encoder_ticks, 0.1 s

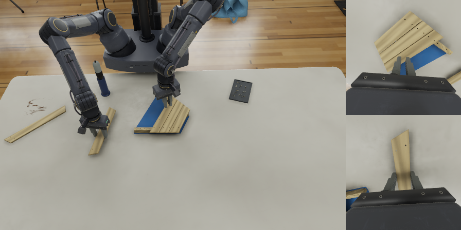R joints 12 60 24 71 -48 61 -141, 590 -184 31, 0 0 -100, -18 -98 0, 38. L joints 5 43 24 100 -45 55 -109, 472 121 92, 0 0 -100, 42 -91 0, 12. Torso joints 479. Base. Camera 1290 173 1011, -63 -2 -77, 1 100 -4
2186,2736,2323,2860,1500,2744,445,38,2101,2539,2320,3182,1533,2673,805,12,479,0,0,2048

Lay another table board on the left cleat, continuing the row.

2186,2736,2323,2860,1500,2744,445,32,2081,2517,2275,3196,1567,2652,990,12,479,0,0,2048
